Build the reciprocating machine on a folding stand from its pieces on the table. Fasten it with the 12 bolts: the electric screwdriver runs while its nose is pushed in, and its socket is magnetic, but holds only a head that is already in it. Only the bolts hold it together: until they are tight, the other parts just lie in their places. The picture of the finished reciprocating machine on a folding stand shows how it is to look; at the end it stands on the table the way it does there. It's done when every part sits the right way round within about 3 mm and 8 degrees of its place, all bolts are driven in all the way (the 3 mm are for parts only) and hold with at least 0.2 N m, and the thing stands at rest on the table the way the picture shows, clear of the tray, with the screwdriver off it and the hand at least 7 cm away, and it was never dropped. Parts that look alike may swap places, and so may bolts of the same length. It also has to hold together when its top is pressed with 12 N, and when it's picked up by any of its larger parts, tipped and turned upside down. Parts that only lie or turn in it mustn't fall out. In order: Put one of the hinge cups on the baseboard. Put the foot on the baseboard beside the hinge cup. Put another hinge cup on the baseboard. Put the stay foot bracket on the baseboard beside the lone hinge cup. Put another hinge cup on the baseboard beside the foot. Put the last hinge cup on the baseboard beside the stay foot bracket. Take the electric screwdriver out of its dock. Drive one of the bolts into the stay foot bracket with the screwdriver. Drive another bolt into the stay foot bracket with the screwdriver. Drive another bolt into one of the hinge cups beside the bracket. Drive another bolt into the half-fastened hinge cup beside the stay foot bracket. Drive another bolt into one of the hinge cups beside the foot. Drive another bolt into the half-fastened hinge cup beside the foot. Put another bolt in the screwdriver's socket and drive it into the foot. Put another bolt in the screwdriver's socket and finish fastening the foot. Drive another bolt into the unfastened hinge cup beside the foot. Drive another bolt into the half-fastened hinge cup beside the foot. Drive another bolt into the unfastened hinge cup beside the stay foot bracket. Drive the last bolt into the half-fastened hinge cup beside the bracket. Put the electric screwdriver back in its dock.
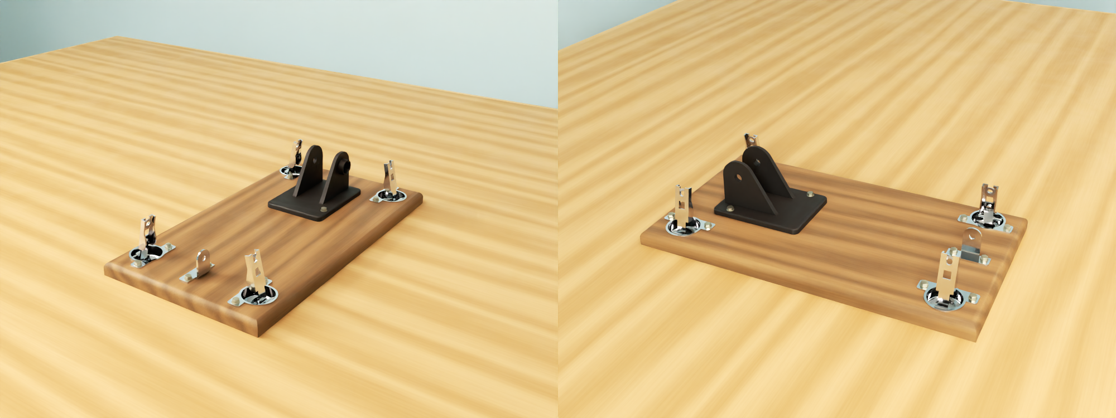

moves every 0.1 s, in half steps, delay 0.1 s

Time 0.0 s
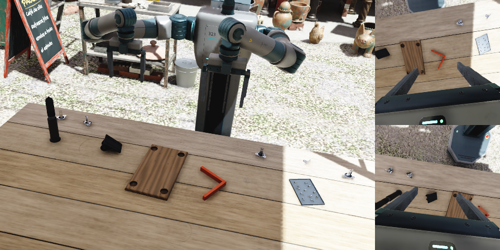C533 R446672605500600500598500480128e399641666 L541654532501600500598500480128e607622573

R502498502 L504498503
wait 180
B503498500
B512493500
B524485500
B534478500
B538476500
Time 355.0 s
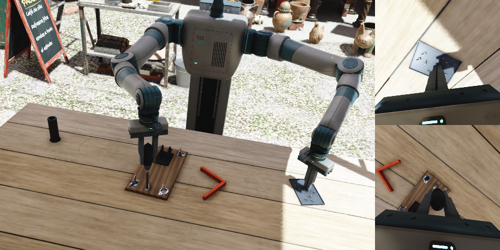C533 R477705505500600501404500472033e447648584 L640742520504600504436500577002e675636583

hold
hold
hold
hold
hold
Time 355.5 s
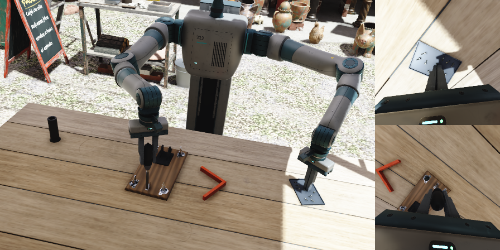C533 R477705505500600501404500472033e447648584 L640742520504600504436500577002e675636583

hold
hold
hold
hold
hold
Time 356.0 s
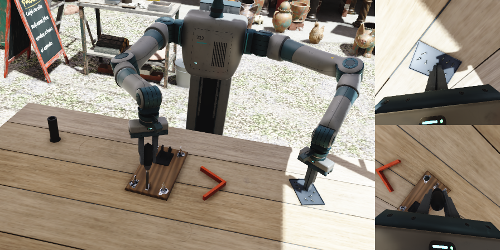C533 R477705505500600501404500472033e447648584 L640742520504600503436500577002e675636583

hold
hold
hold
hold
hold
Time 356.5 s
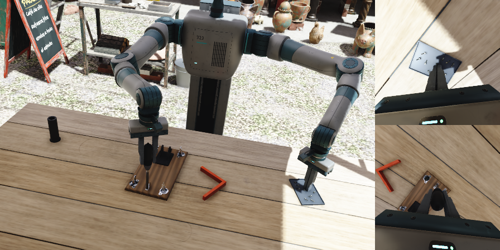C533 R477705505500600501404500472033e447648584 L640742520504600503436500577002e675636583

hold
hold
hold
hold
hold
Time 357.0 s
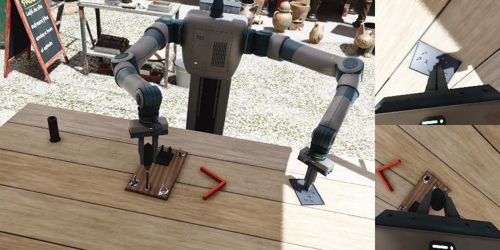C533 R477705505500600501404500472033e447648584 L640742520504600503436500577002e675636583

hold
L500496502
R499504504 L498488502
R499506504 L493476503
R499508504 L481458504500504502500
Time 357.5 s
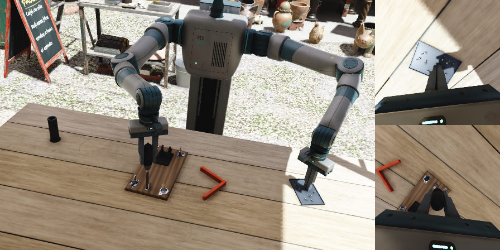C533 R477705505500600501404500472033e447648584 L640742520504600504436500577002e675636583

R499508504 L460444508501510506500
R499508504 L434436516502518513500
R499508504 L406438522502526519500e491480494
L381448526502530523500
R497508504 L364462528501532525500
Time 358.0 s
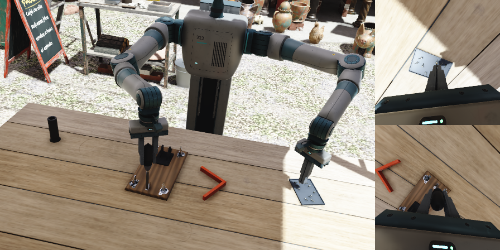C533 R477706505500600500404500472033e447649584 L629731522498600504444496583002e676632584

L358474529501534527500e472498474
R500508502 L359482532501534529500
L357484531499534528500
L355484533499534528500
L353484532497534528500e463510468
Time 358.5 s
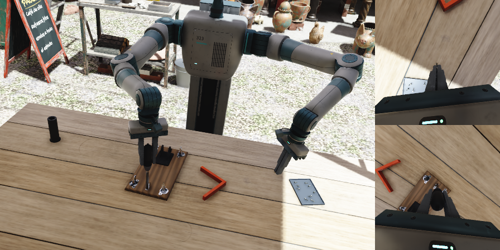C533 R477706505500600500404500472033e447649584 L602727527482598506466488593002e670632579

R499508504 L353484534494532529500
L353482532492532529500
L353480532492532529500
L351480532490532529500e448518461
R500508502 L351480532490530529500
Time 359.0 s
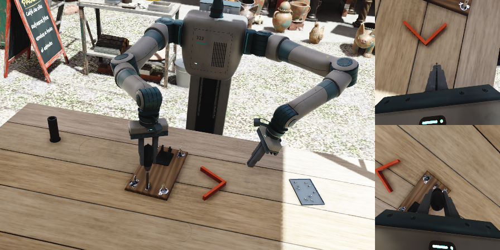C533 R477706505500600500404500472033e447649584 L573724533465593509490487599002e662635573

L351482530488530528500
L355486531488530528500e442528464
R500508502 L362486528488528528500
R500508502 L375488524489524526500
L400490519490520520500
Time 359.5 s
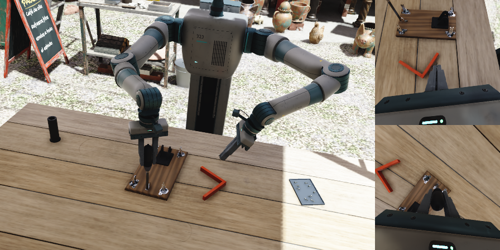C533 R477707505500600501404500472033e447648584 L545721539451586511512495599002e651639566

R500508502 L430492515493514515500
L460494508
hold
hold
L498498502500500502500
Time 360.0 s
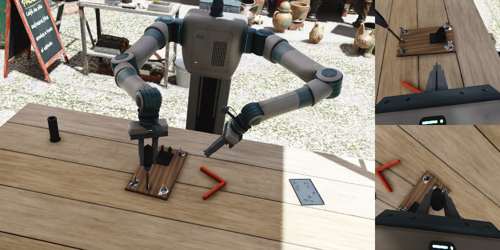C533 R477707505500600501404500472033e447648584 L534720541445582512520500598002e647642564

hold
hold
hold
hold
hold
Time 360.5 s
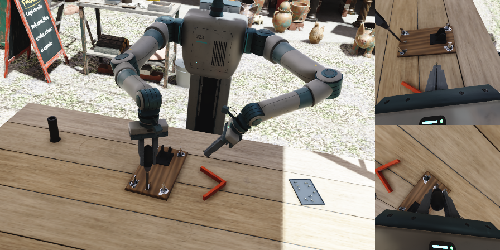C533 R477707505500600501404500472033e447648584 L534720541444582512520500598002e648642564

hold
hold
hold
hold
hold
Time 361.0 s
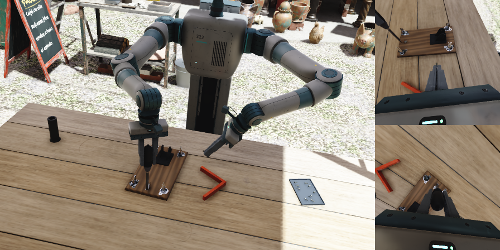C533 R477707505500600501404500472033e447648584 L534720541444582512520500598002e648642564

hold
R500504502
R499500504
R499496504
R499496504
hold
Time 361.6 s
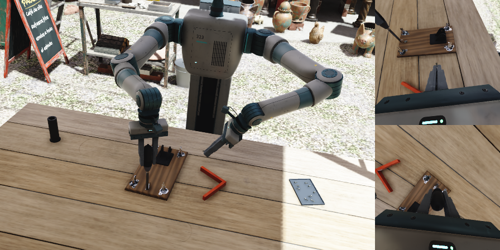C533 R477707505500600500404500472033e447648585 L534720541444582512520500598002e648642564

hold
hold
R500500502
hold
hold
hold
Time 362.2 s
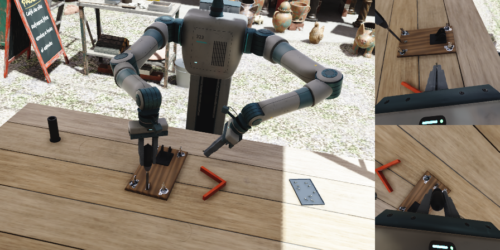C533 R477706505500600501404500472033e447648584 L534720541444582512520500598002e648642564

hold
hold
hold
hold
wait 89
R499500506496500499500
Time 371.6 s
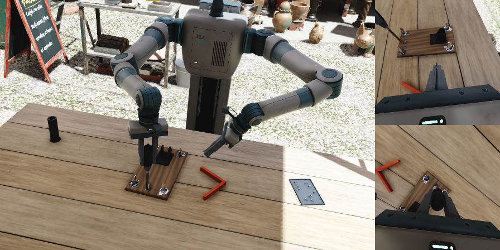C533 R477706505500600501404500472033e447648584 L534720541444582512520500598002e648642564

R495500513493500497500
R491502523485500495500
R488502532479500492500
R486504538474500489500
R486506540470500488500
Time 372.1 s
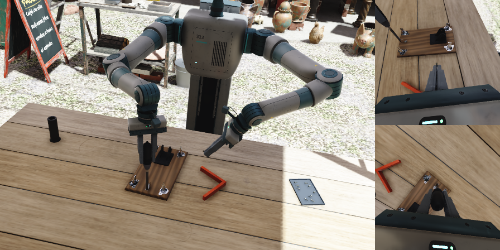C533 R476706509503599489404500472033e434652591 L534720541444582512520500598002e648642564

R486508542470500488500
R484508542470500488500
R484510540470500488500
R484512540470500488500
R484510538471500490500
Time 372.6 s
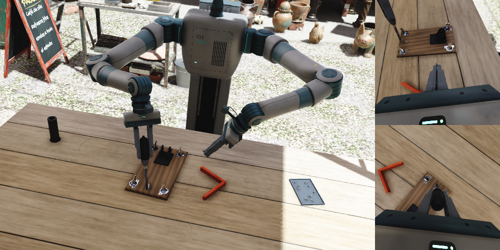C533 R473708516512594467404502472033e415661605 L534720541444582512520500598002e648642564

R487504534475500491500
R488484532483500495500
R488460530 L500498502
R496434532495498495500
R503422537500496492500 L502498502498500500500
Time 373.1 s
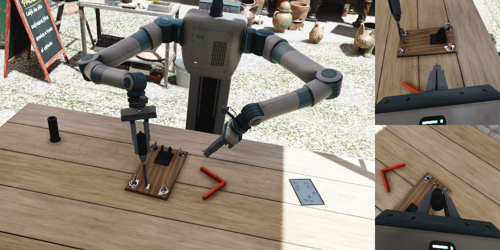C533 R471705522516589456404503472033e406663615 L534720541444582512520500598002e648642564

R518424542503492482500
R536430546507486475500 L500498502
R548442548508482467500
R557452552509480463500
R562464557510478461500
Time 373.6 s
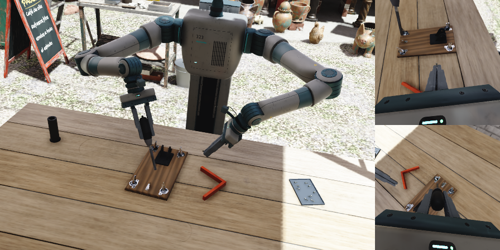C533 R477693530534586462409520464033e403660618 L534720541444582511520500598002e648642564

R564474559510478461500
R565482562510478461500
R567488562510478459500
R570494559510478459500
R573500555510480461500
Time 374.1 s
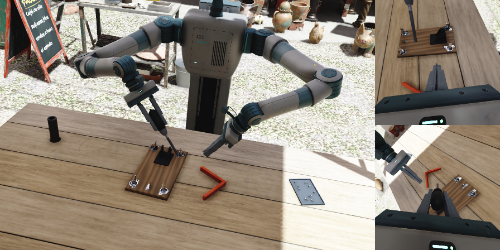C533 R490689542560576475424545453033e401667622 L534720541444582511520501598002e648642564

R575510543509482465500
R572520530507486473500
R560524518506490481500
R544522506
R526514501
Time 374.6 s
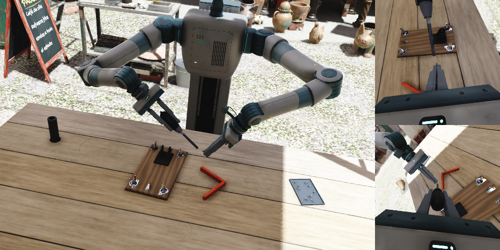C533 R502693547574565484437560450033e404676623 L534720541444582511520501598002e648642564

R514508501
hold
L502496502
hold
hold
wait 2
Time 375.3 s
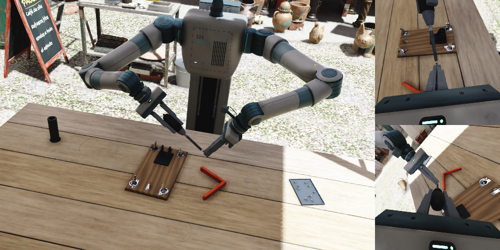C533 R504695547575564485438560450033e405677622 L534720541444582511520501598002e648642564

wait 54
R502500502
R506502503498500498500
R508506502
R510506502
R508502502
hold
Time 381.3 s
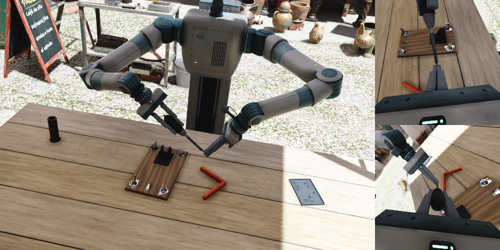C533 R505696547576564484439560449033e406678622 L534720541444582511520501598002e648642564

R506496503
R506494503
R506494503
R506492501
R514486501502500511500
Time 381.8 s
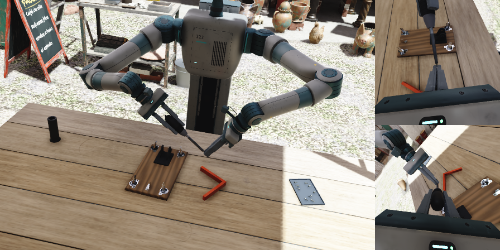C533 R506695547575564484438560449033e406678622 L534720541444582511520500598002e648642564

R523476498506500524500
R523476498505500525500
hold
hold
R502496502
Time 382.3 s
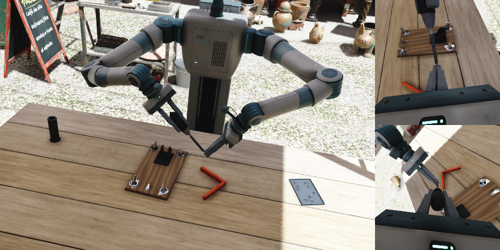C533 R509693546566573486431553451033e410671614 L534720541444582511520500598002e648642564

hold
hold
hold
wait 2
R502498502487484504500
R502498502460454508500
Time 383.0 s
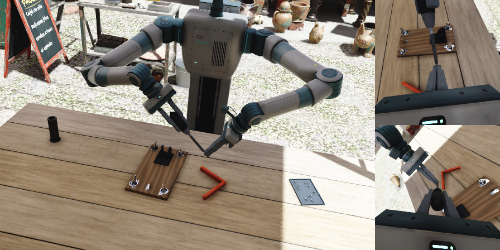C533 R509692546566574486431553451033e410671614 L534720541445582511520501598002e648642564

R501498504432424515500
R501498504413404518500
R501498504405394518500
R501498504402392520500
R502498502415406518500
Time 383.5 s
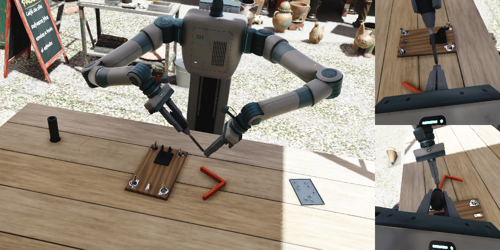C533 R509692546566574486467511406033e410673614 L534720541444582511520501598002e648642564

R501496504445436512500
hold
hold
hold
hold
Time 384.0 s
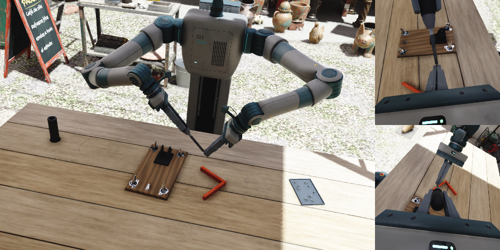C533 R509693546566574485501480402033e411673614 L534720541444582511520500598002e648642564

hold
hold
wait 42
L500500502500500500514
L500500502500500500509
hold
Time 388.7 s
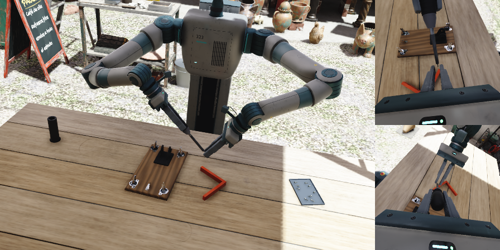C533 R509692546566574486502480402033e411673614 L534720541444582511520500598010e648642564

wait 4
L502496502
R498496502 L504494501
R492492500500500502500 L516490499500500498500e504490503
R484484497501502504500e499490494 L531488496501498496500
R466478485504504509500 L560492493500496490500e528482514
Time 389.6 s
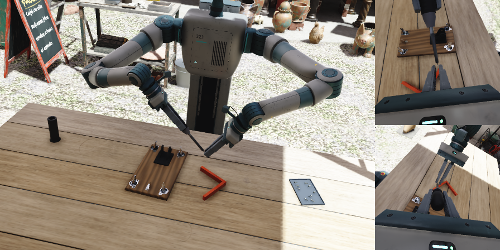C533 R508692546566574486502480402033e411672614 L536719540445583511520500598011e649641565

R448476472509508516500 L589502491501494484500
R430472452513512525500 L616508488502490480500
R420474438518516532500 L635516488503488474503e553476533
R414478428519520536500e531422445 L645520488501488472500
R411478424519522538500 L649520486502486470496e550474534
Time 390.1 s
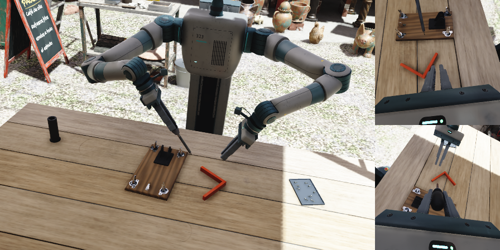C533 R495688537552585490497490401033e413661608 L557721538455589509514497599014e659637571

R411484424519524538500 L653522487500486467500
R411482422517524540500 L654520485500486467500
R413486422515524540500 L654520485500486467500
R413490422514524542500 L652520485500486467500
R415498422512524541500 L651520487500486469500e536488534
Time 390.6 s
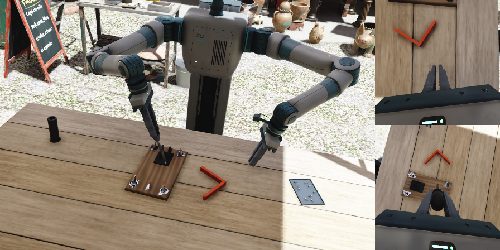C533 R479686521527596495483500401033e423646597 L587726534474596506503495600009e670634579

R417508425510524541500 L651518489498484469500
R425522434509522538500 L653520489496484469500
R437534447506520534500 L651518489496484469500
R456550465503514525500 L647522490496486469500e527500528
R473564482 L638526492498486471500
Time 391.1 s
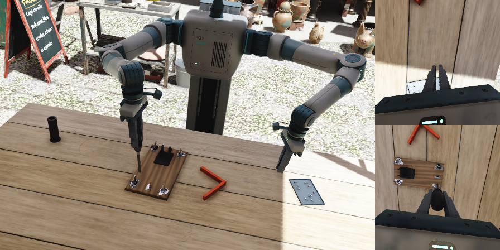C533 R465691508504600500469501405033e437640588 L617730531493600502492497600009e678633586

R485564495500504508500 L613530494497488475500
R493552503 L585534494498490481500
R497532506 L552534496
R499514504 L527528497
L511518498499500496500
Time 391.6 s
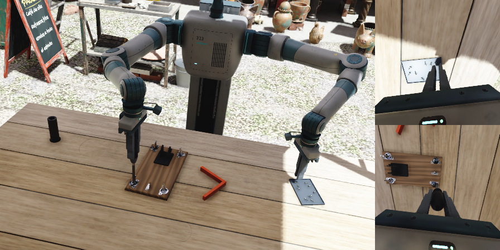C533 R464700507500600500467500406033e437645588 L633737530505600501486500599009e681635589

hold
hold
R499498504
hold
hold
hold
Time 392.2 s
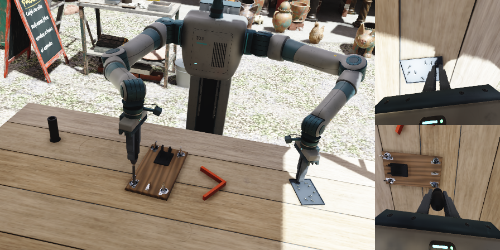C533 R464701507500600500467500406033e438645588 L634738529506600501486500599009e680635588

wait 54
L498500502500502500500
R497500504 L498506502500506502500
R495504503 L498512500500508502500
R495508503 L500516500
R498508502 L500516500
R498508502 L498514500
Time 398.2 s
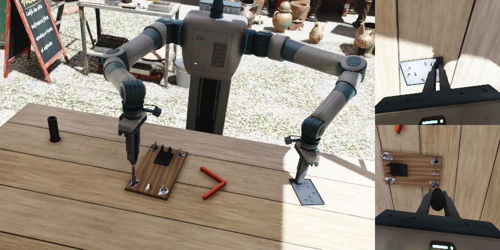C533 R463702507500600500467500406033e437646588 L634741529505600501490500599009e680637588

R499506504 L498510500
R499504504 Le490498490
R499502504
hold
hold
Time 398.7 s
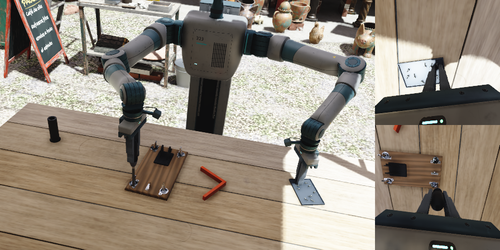C533 R463704507500600500467500406033e437647588 L634742529505600501490500599009e679636587

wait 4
L499498504500500500503
R497500504 L499498504500500500503
R497504506 L499498504500500500491
R497504506
R497504504 L500498502
R498500502
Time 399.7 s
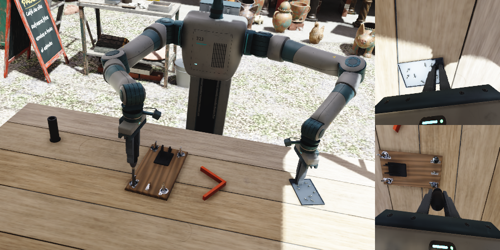C533 R463705508500600500467500406033e437647589 L634742529505600501490500599002e679636587

R500498500
R502498502
R503498505
R501498506
R499498506
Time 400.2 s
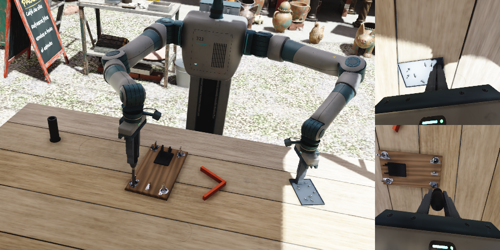C533 R463705507500600500467500406033e437647588 L634742529505600501490500599002e679636587

hold
R498498502
hold
R500498502500500500500
hold
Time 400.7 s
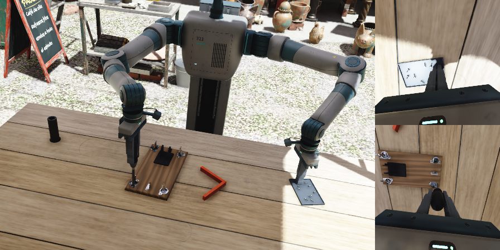C533 R463705507500600500467500405033e437647588 L634742529505600501490500599002e679636587

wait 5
R497500504
R497504504
R498506502
R498508502
R498508502
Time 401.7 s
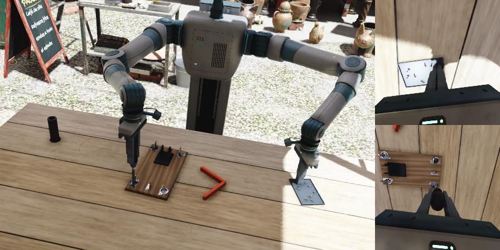C533 R463705507500600500467500405033e437648588 L634742529505600501490500599002e679636587

R498508502
hold
hold
hold
R499506504
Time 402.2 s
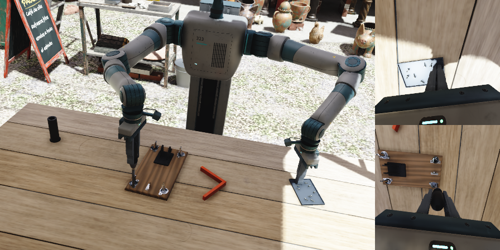C533 R463706507500600500467500406033e437648588 L634742529505600501490500599002e679636587

R499502504
R499498504
hold
R500498502
hold
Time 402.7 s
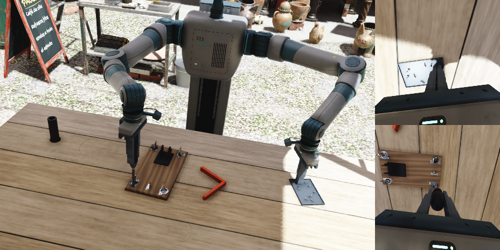C533 R463705507500600500467500406033e437648588 L634742529505600501490500599002e679636587

hold
hold
hold
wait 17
R497502504 L498494502
R497504504 L497486504
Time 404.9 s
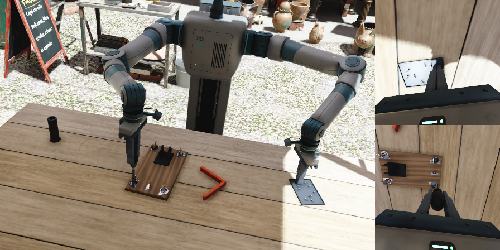C533 R463705507500600500467500406033e437648588 L634742529505600501490500599002e679636587

R497506504 L487468504500500502500e505508505
R499508504 L473450503501502506500
L448438506503504515500
R500508502 L418432513506508524500
L389440517506510532500
